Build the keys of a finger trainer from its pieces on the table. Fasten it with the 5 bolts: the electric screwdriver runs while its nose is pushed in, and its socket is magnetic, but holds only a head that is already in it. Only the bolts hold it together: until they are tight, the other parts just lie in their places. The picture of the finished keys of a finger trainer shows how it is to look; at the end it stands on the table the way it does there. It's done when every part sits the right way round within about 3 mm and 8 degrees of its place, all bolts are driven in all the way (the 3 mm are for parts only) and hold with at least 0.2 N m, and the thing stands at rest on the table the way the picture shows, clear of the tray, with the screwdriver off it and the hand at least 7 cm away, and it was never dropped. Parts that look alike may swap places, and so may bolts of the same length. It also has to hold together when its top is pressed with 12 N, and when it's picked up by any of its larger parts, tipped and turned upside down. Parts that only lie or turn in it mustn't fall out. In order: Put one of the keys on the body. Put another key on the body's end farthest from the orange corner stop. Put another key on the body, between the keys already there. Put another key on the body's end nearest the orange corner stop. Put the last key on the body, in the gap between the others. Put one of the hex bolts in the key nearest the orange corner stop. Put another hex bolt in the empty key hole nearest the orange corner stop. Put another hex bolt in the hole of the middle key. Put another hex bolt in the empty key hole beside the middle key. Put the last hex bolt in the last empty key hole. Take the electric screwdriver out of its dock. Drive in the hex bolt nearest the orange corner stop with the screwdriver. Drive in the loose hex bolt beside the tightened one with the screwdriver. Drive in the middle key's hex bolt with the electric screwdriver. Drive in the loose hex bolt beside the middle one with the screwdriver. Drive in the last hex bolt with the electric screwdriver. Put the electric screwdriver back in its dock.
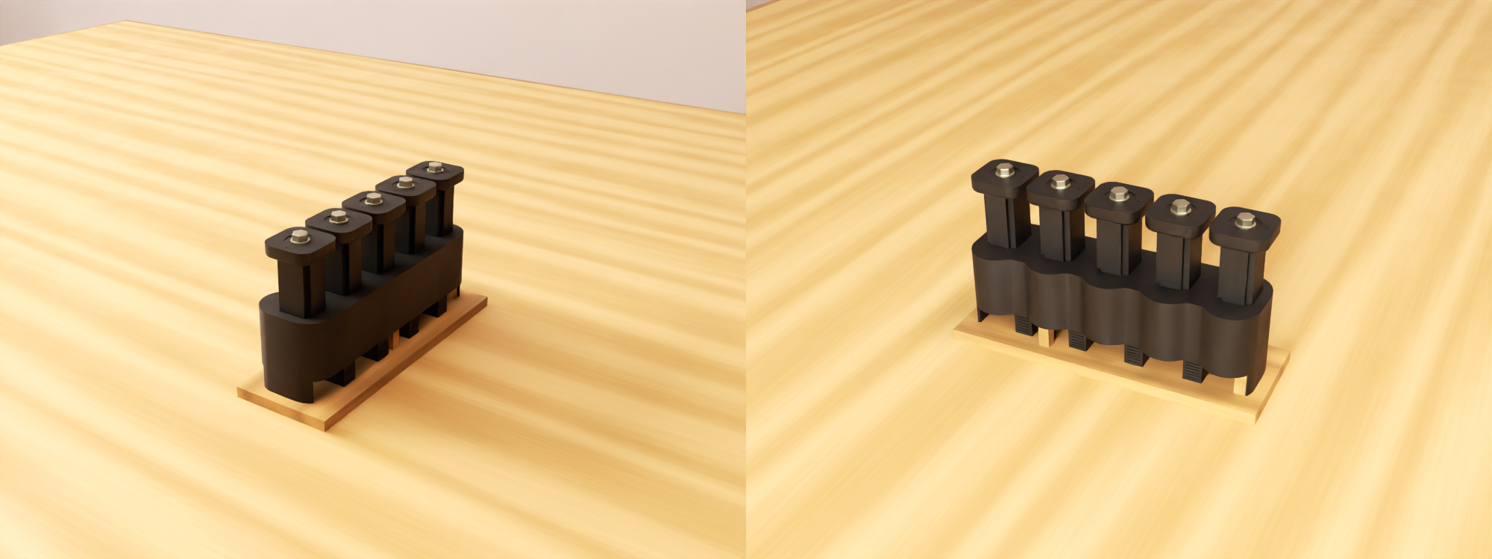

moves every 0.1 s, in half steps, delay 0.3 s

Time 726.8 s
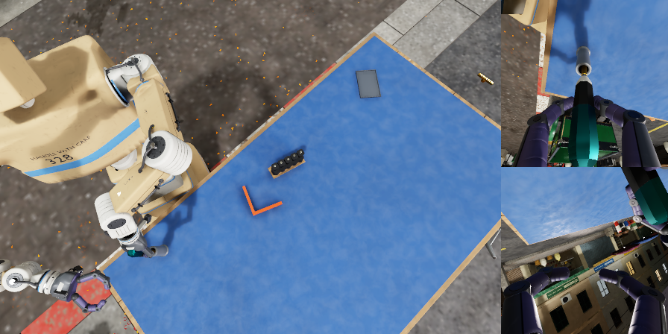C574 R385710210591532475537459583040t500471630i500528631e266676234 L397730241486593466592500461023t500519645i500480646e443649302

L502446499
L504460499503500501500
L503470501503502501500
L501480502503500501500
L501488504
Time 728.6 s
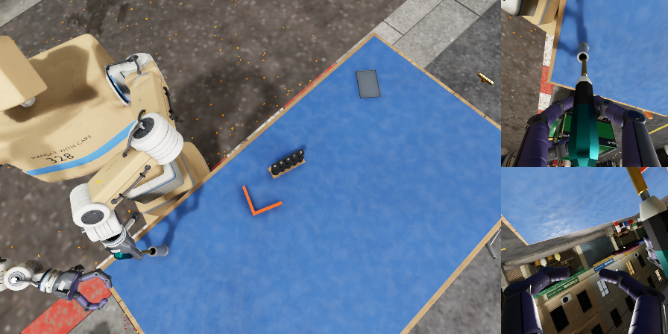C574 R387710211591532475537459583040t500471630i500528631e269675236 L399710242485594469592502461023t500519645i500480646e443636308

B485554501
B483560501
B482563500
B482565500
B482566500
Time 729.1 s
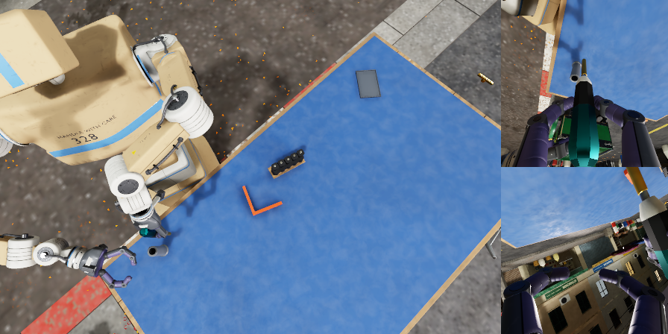C574 R405710228591532475537459583040t500471630i500528631e286675253 L417710259485594469592502461023t500519645i500480646e461636324

B482565500
B482563501
B483558501
B485553500
B487548500
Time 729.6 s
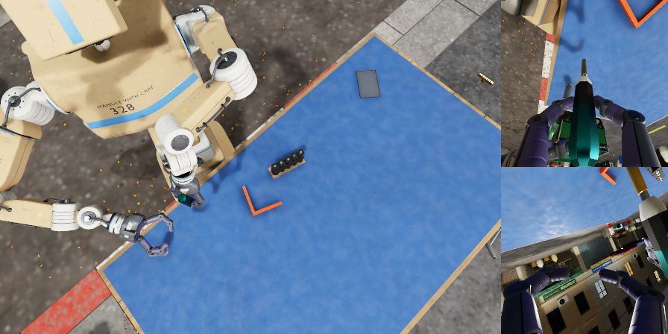C574 R432710253591532475537459583040t500471630i500528631e313676278 L444710284485594469592502461023t500519645i500480646e487636349

B489540500
B491531500
B493522500
B496513500
hold
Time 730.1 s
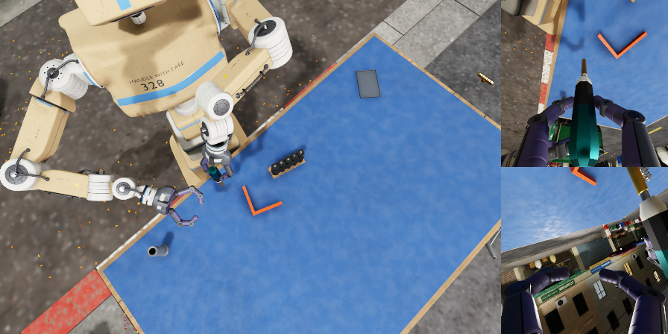C574 R453710273591532475537459583040t500471630i500528631e333676297 L465710304485594469592502461023t500519645i500480646e508636369

hold
hold
hold
hold
hold
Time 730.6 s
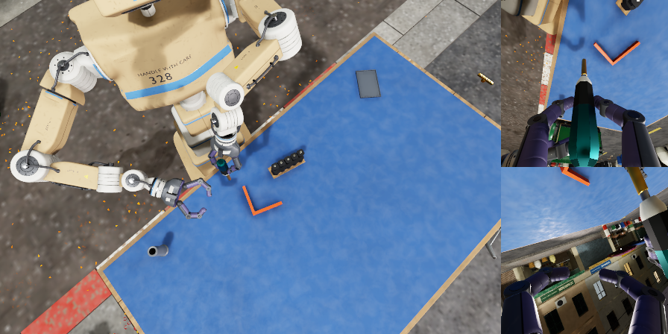C574 R457710278591532475537459583040t500471630i500528631e338676302 L469710308485594469592502461023t500519645i500480646e512636374

hold
hold
hold
hold
hold
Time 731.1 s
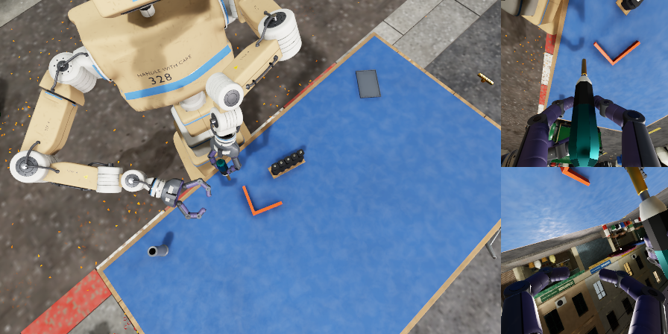C574 R457710278591532476537459583040t500471630i500528631e338676302 L469710308485594469592502461023t500519645i500480646e512636374

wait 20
Li500538478
hold
hold
hold
Li500537479
hold
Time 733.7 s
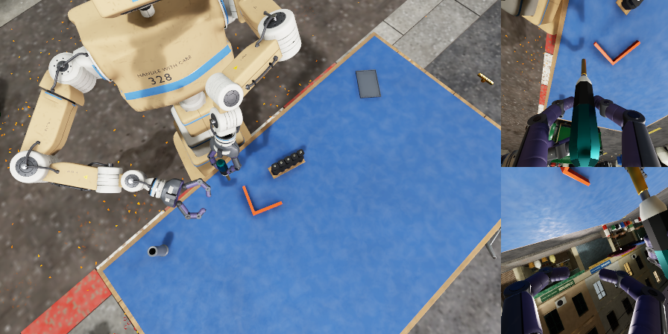C574 R457710278591532476537459583040t500471630i500528631e338676302 L469710308485594469592502461023t500520646i500480646e512636373

R504496511502498499500 L507492506500502500500
R508496520504496499500 L514488507500504500500
R517500538507494495500 L527482513500506500500
R528504555510492494500 L542478518500510500500
R541508570512490493500 L561478523500512500500
R550512577512490493500 L574482529500514500500
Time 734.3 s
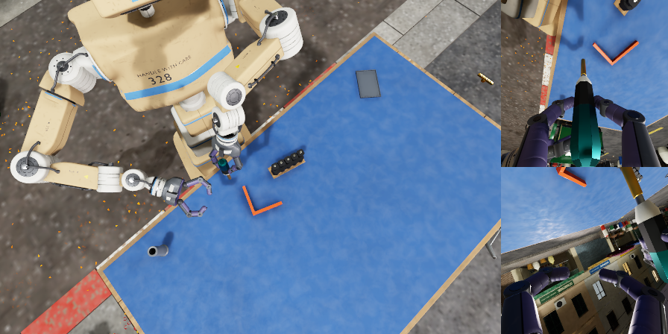C574 R458710280592532478535457583040t500471630i500528631e338676302 L471709309484594469591502460023t500520646i500480646e514636374

R557516583512492493500 L579488531500514500500
R561518583510492494500e564534498 L581492530500512500500
R564520584509492496500 L580498533500512500500
R564518584509492496500 L579502535500512500500
R563518583511492496500 L573514533500514500500
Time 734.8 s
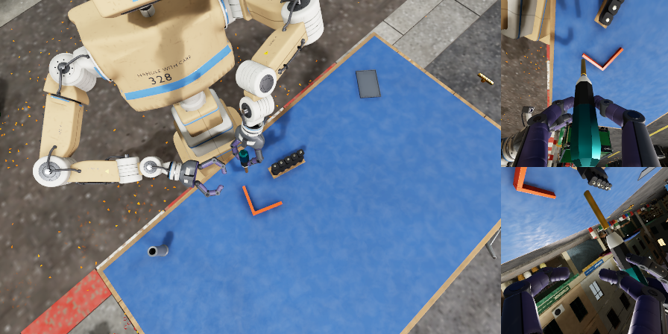C574 R470714297595528488526446580040t500471630i500528631e348683301 L487705314481594471587502450023t500520646i500480646e527634383

R563522583511492496500 L567524527500514500500
R561526579509492496500e572538525 L551532521502512499500
R558530576509492496500 L536536514500508500500
R557534574511492496500 L521534509500506500500
R555538568511490496500e565536539 L511526506
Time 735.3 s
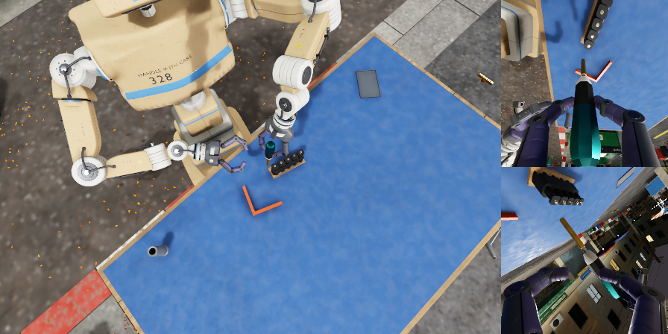C574 R490721322597525499517437576040t500471630i500528631e367694304 L509710323477594474579502439023t500520646i500480646e539638394

R549544558511490496500 L503516503e499506496
R538550547511492496500 L499508503
R524546533509494496500 L494500502
R511538522506494498500
R504526511
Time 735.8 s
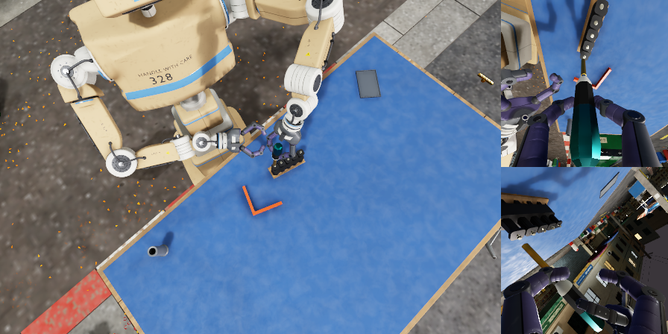C574 R506732340597520510508429570040t500471630i500528631e384704314 L514718324476594475577503436023t500520646i500480646e542642396

R500514504 L496496501
R498506501
R496500500
hold
hold
